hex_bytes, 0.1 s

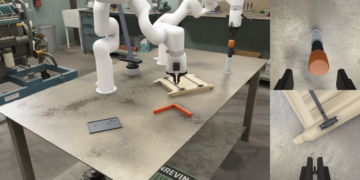R 207 478 1246, 6 98 17, 99 -3 -16, 6. L 638 325 1650, 0 100 0, -64 0 -77, 62. Camera 596, -1 39 92, 100 3 0

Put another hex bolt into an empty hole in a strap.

8E78308497F77377C9FF58008018008008008004DF
